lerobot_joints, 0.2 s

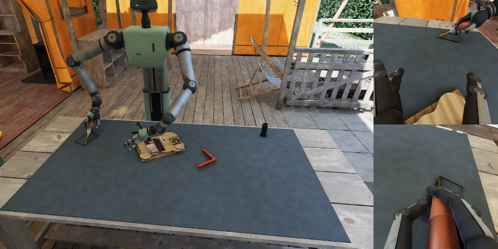R joints 34 68 -119 102 55 -25 145, 409 -384 60, 82 5 -57, 20 -96 20, 24, tips 0 -13 142, 23 -9 143, 0 29 148, -23 -2 144. L joints 41 21 -68 56 -45 27 105, 530 -49 85, 0 -91 -42, -100 0 0, 126, tips 0 76 145, 23 -102 130, 0 -74 147, -23 -102 129. Torso joints 863. Base. Camera 1805 460 987, -85 -9 -52, -10 100 0
{"right_j1.pos": 33.9, "right_j2.pos": 68.1, "right_j3.pos": -118.9, "right_j4.pos": 102.1, "right_j5.pos": 55.1, "right_j6.pos": -24.8, "right_j7.pos": 145.0, "right_grip.pos": 19, "right_thumb_x.pos": 0.0, "right_thumb_y.pos": -12.8, "right_thumb_z.pos": 142.5, "right_index_x.pos": 23.0, "right_index_y.pos": -9.2, "right_index_z.pos": 142.5, "right_middle_x.pos": 0.0, "right_middle_y.pos": 29.3, "right_middle_z.pos": 147.9, "right_ring_x.pos": -23.0, "right_ring_y.pos": -2.2, "right_ring_z.pos": 144.3, "left_j1.pos": 41.2, "left_j2.pos": 20.9, "left_j3.pos": -67.7, "left_j4.pos": 55.8, "left_j5.pos": -44.6, "left_j6.pos": 27.5, "left_j7.pos": 104.5, "left_grip.pos": 100, "left_thumb_x.pos": 0.0, "left_thumb_y.pos": 76.1, "left_thumb_z.pos": 145.4, "left_index_x.pos": 23.0, "left_index_y.pos": -101.9, "left_index_z.pos": 129.9, "left_middle_x.pos": 0.0, "left_middle_y.pos": -73.8, "left_middle_z.pos": 146.8, "left_ring_x.pos": -23.0, "left_ring_y.pos": -102.5, "left_ring_z.pos": 129.0, "t1.pos": 862.9, "forward.pos": 0.0, "left.pos": 0.0, "turn_left.pos": 0.0}

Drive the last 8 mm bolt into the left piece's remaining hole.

{"right_j1.pos": 34.2, "right_j2.pos": 67.8, "right_j3.pos": -119.3, "right_j4.pos": 102.3, "right_j5.pos": 55.0, "right_j6.pos": -26.2, "right_j7.pos": 135.9, "right_grip.pos": 8, "right_thumb_x.pos": 0.0, "right_thumb_y.pos": 11.7, "right_thumb_z.pos": 128.5, "right_index_x.pos": 23.0, "right_index_y.pos": -9.8, "right_index_z.pos": 142.7, "right_middle_x.pos": 0.0, "right_middle_y.pos": -1.7, "right_middle_z.pos": 136.9, "right_ring_x.pos": -23.0, "right_ring_y.pos": -8.6, "right_ring_z.pos": 141.1, "left_j1.pos": 41.2, "left_j2.pos": 20.9, "left_j3.pos": -67.7, "left_j4.pos": 55.8, "left_j5.pos": -44.6, "left_j6.pos": 27.5, "left_j7.pos": 104.5, "left_grip.pos": 100, "left_thumb_x.pos": 0.0, "left_thumb_y.pos": 76.1, "left_thumb_z.pos": 145.4, "left_index_x.pos": 23.0, "left_index_y.pos": -103.3, "left_index_z.pos": 128.3, "left_middle_x.pos": 0.0, "left_middle_y.pos": -73.8, "left_middle_z.pos": 146.8, "left_ring_x.pos": -23.0, "left_ring_y.pos": -102.5, "left_ring_z.pos": 129.0, "t1.pos": 862.8, "forward.pos": 0.0, "left.pos": 0.1, "turn_left.pos": 0.0}
